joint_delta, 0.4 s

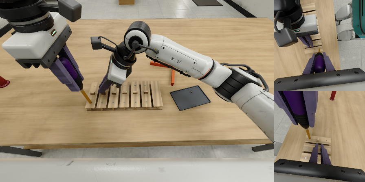R joints 67 10 -67 97 -105 77 -11, 413 142 57, 0 56 -83, 100 0 0, 11. L joints 88 44 -60 120 103 -115 -12, 360 184 160, 1 0 -100, -100 1 -1, 31. Torso joints 223. Base. Camera 142 0 422, 58 0 -82, 0 -100 0

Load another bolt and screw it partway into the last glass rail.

R492502494499493495497500 L504503490501499508497469 T508 B500500500
